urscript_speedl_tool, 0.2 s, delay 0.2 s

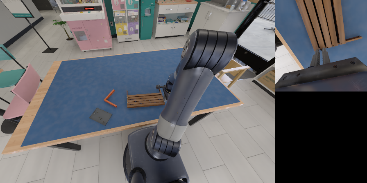R 221 635 396, -3 100 -1, -11 0 99, 11. Base. Camera 687, 0 80 60, 100 0 0

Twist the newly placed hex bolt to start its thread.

speedl(in_tool([-0.001, -0.002, 0.010, 0.01, -0.03, -1.49]), a=5)
rq_move(229)
set_base([0.000, 0.000, 0.00])
